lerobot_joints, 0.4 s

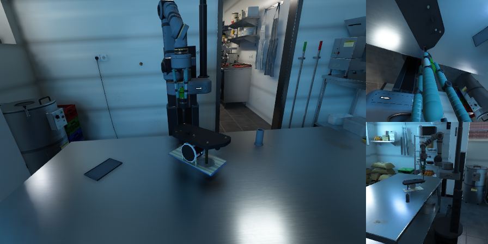R joints 22 -39 -9 139 -16 59 -62, 386 -7 302, -1 0 -100, 89 -47 -1, 35. Torso joints 813. Base. Camera 1292 -33 512, -93 2 -37, 4 100 -5
{"j1.pos": 22.2, "j2.pos": -38.6, "j3.pos": -9.1, "j4.pos": 138.7, "j5.pos": -16.0, "j6.pos": 59.5, "j7.pos": -61.9, "grip.pos": 28, "t1.pos": 812.8, "forward.pos": 0.0, "left.pos": 0.0, "turn_left.pos": 0.0}

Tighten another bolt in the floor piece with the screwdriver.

{"j1.pos": 24.5, "j2.pos": -42.2, "j3.pos": -7.5, "j4.pos": 138.4, "j5.pos": -15.5, "j6.pos": 58.0, "j7.pos": -60.1, "grip.pos": 0, "t1.pos": 813.0, "forward.pos": 0.0, "left.pos": 0.0, "turn_left.pos": 0.0}
